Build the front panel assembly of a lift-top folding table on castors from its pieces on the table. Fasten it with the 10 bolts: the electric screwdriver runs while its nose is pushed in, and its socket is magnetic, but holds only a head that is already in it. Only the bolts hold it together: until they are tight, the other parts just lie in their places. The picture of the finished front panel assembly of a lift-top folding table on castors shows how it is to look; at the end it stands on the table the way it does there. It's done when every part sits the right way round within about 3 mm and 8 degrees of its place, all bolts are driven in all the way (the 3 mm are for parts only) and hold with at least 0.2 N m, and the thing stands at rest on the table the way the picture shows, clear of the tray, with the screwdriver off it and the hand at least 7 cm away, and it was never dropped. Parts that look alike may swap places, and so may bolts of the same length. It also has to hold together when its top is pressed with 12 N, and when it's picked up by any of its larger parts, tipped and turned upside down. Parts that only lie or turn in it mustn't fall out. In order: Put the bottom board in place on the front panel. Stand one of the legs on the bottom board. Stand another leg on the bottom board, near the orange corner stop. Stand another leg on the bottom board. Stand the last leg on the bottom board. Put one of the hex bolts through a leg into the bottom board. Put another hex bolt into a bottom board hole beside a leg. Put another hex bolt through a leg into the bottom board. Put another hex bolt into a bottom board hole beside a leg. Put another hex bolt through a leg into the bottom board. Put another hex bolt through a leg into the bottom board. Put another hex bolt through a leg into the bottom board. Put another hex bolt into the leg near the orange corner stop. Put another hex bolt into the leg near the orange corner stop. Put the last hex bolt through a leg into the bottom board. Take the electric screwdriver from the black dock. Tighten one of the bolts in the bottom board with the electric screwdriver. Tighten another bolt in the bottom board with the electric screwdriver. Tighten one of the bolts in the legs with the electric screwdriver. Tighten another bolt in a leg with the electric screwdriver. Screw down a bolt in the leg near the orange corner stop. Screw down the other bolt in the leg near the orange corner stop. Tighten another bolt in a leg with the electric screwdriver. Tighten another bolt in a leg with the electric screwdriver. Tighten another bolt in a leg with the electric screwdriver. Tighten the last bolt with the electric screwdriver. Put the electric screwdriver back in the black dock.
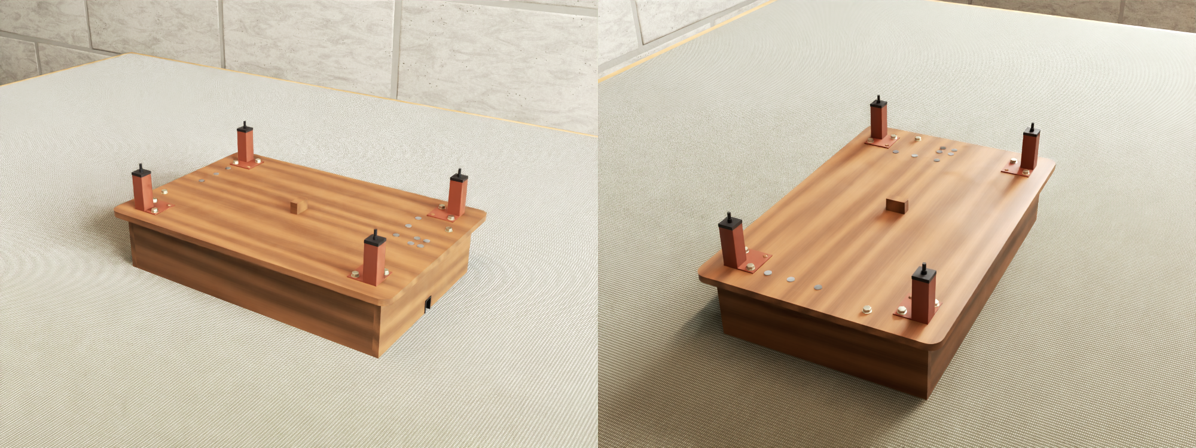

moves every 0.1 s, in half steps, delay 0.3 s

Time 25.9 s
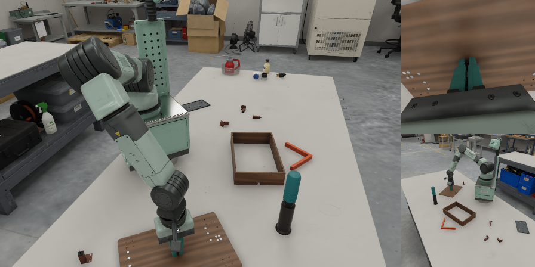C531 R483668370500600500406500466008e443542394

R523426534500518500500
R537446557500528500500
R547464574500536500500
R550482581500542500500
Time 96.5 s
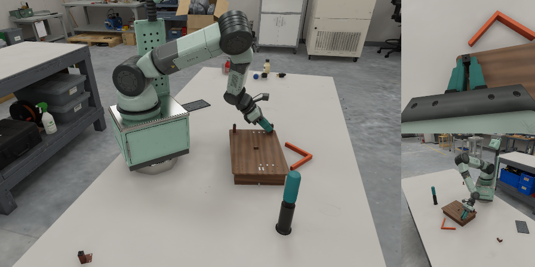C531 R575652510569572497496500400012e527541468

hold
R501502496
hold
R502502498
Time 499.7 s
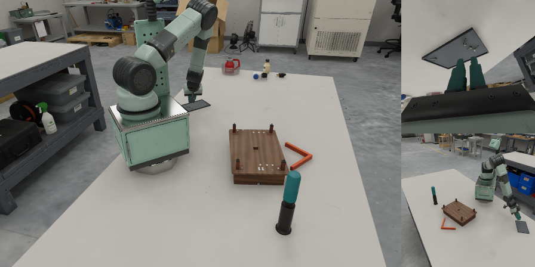C531 R485658603488582555402497482013e501536537

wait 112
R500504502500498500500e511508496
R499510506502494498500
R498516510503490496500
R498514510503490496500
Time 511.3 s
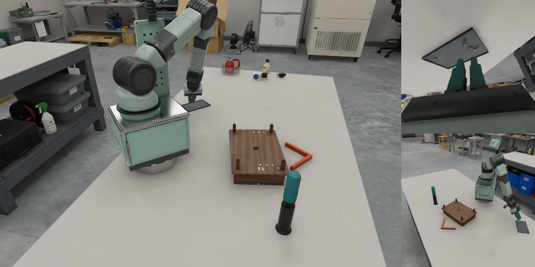C531 R485658604487582555402497482013e502537537

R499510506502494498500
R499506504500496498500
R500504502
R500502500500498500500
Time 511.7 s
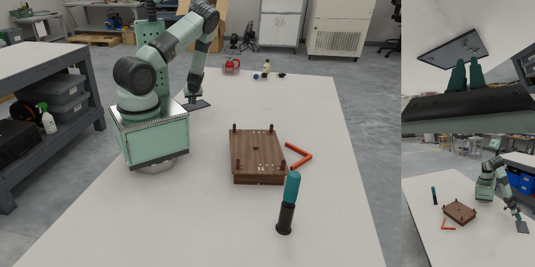C531 R484661605486582556403499476013e504541537

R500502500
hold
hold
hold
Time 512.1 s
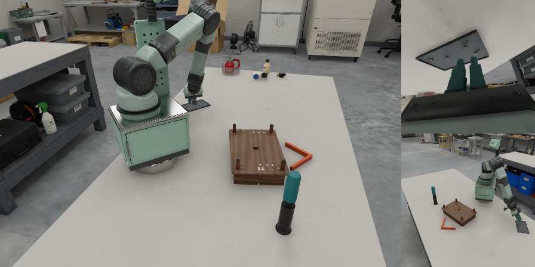C531 R484662606485582556403500474013e504541538

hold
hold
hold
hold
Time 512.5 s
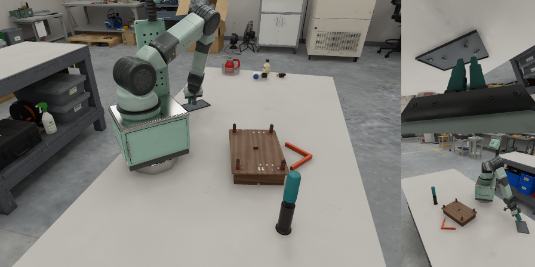C531 R484662606485582556403500474013e504541538

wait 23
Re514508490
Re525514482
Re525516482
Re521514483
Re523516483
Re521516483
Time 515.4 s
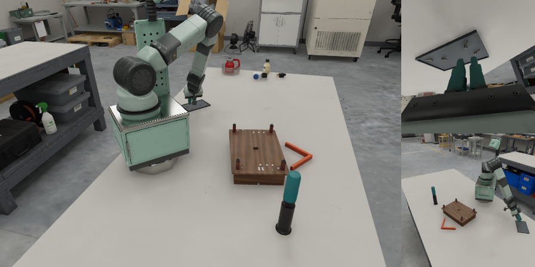C531 R484662606485582555403500474013e507543536

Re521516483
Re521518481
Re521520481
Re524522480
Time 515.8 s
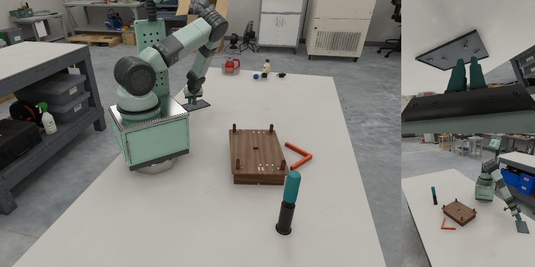C531 R484662606485582556403500474013e513547531

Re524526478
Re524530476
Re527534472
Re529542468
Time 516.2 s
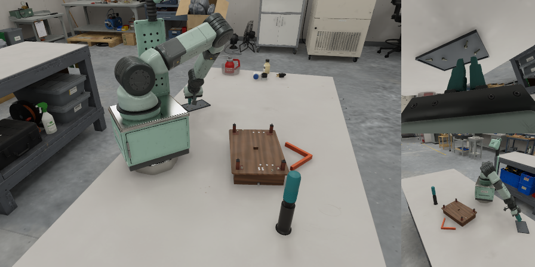C531 R484662606485582556403500474013e518552526

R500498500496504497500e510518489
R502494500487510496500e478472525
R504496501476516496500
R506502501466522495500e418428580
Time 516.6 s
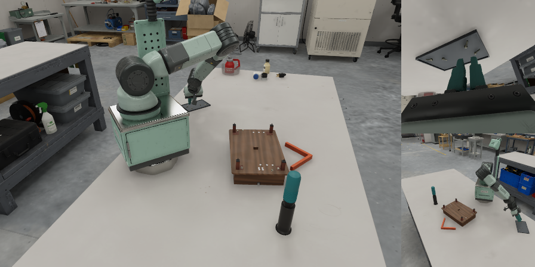C531 R484662606486583555403500476013e522558522

R505506505462526494500e432460568
R506506503458530495500e460502548
R503510496456532499500
R496508497461528502500e492542527
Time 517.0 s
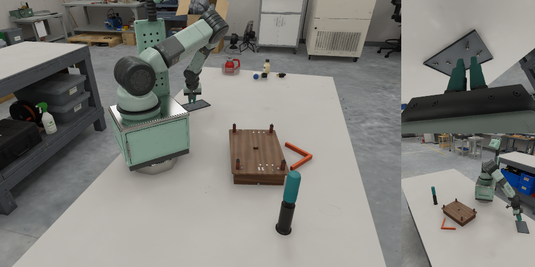C531 R486662606497593536400500491013e509546535

R496506497469520503500e501548518
R498504498475516502500e502542512
R498504498484510501500
R500502500
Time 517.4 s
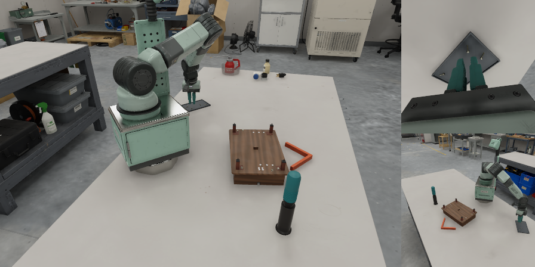C531 R486664606500600508401500512013e507554541

R502500502498502500500
R500500500
hold
hold
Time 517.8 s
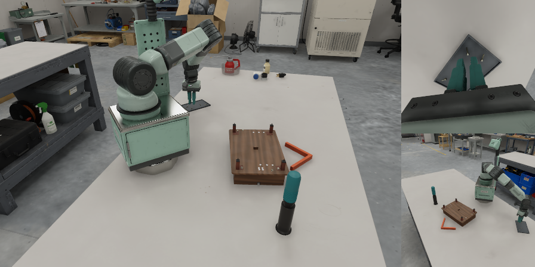C531 R486664606500600500401500516013e506558543

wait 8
R500506500e507512497
R498518498e513528494
R499526496e513532496
R498524498500500498500
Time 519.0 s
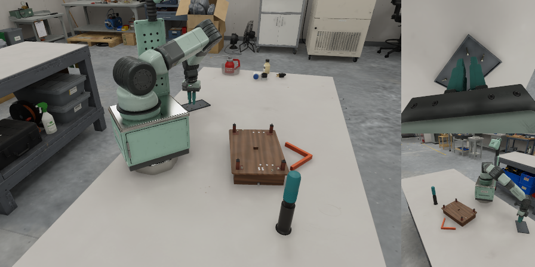C531 R485664606500600500401500517013e507559542

R500522498
R500516500
R500510500
hold
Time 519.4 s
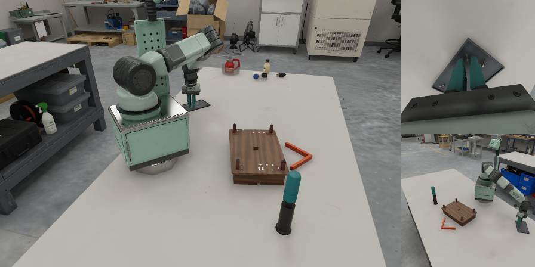C531 R485669605501600500401501517013e508563542

hold
R500500502500500500487
hold
hold
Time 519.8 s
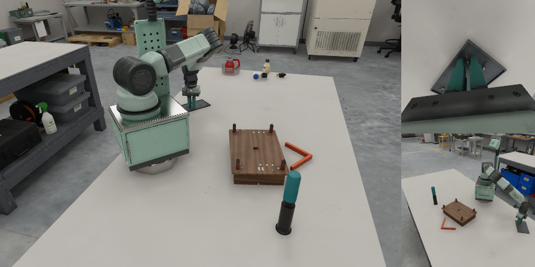C531 R485671605501600500401501517013e508565543

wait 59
R500490498
R503472496500502500500
R510460485500510500500
R522456465500524500500
